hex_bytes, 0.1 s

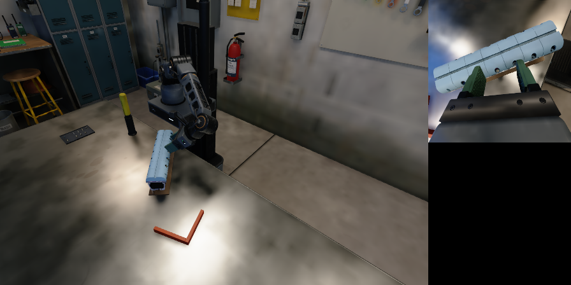R -166 577 723, -77 62 14, 18 -1 98, 60. Base. Camera 1476, 1 62 79, 100 -2 0

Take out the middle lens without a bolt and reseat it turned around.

82480180D77C782885006800800800
